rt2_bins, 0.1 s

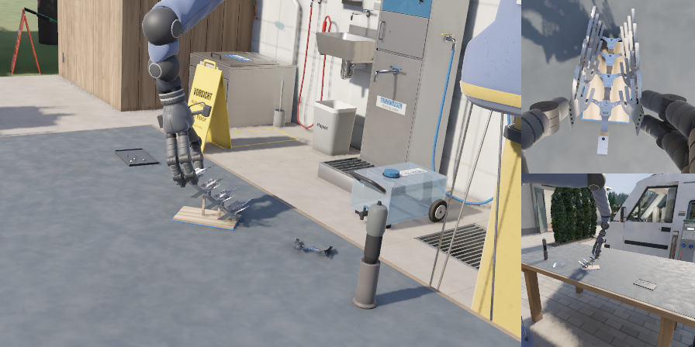R 578 -629 121, -19 24 -95, 82 57 -2, 77, tips 0 -54 177, 15 44 178, -15 47 178. Base. Camera 1582 558 657, -69 -65 -32, -71 70 8

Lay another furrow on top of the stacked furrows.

0 127 128 128 129 128 128 152 128 128 128 128 128 128 128 128 128 128 128 128
